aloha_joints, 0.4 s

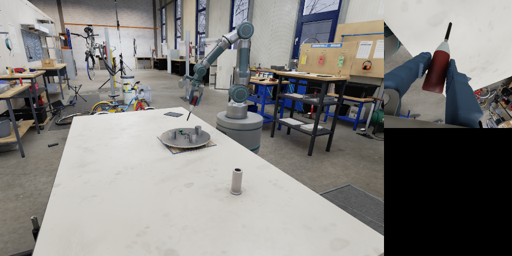R joints 19 -6 143 -22 32 124, 330 -153 177, 14 -26 -96, 79 -55 26, 37. Torso joints 87. Base. Camera 941 1300 530, -37 -87 -33, -92 39 1
[0.329, -0.112, 2.505, -0.375, 0.562, 2.173, 0.41, 0.087, 0.000, 0.000, 0.000]

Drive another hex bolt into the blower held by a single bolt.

[-0.094, -0.153, 2.488, -0.572, 0.764, 2.370, 0.31, 0.087, 0.000, 0.000, 0.000]
